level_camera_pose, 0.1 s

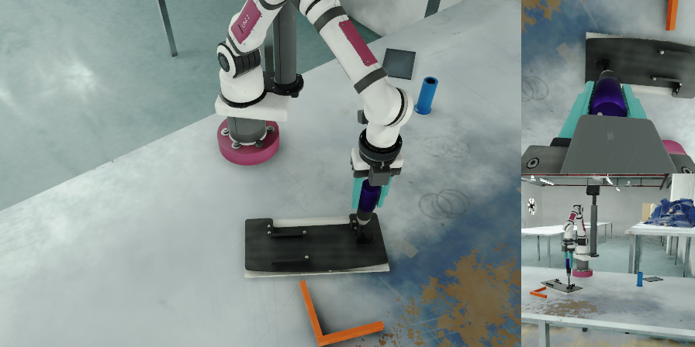R 168 684 506, 0 100 1, -100 0 -3, 37. Camera 857, -5 76 65, 100 6 0
R542671376500600501400500497037

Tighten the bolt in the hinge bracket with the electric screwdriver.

R542672377500600501400500497000
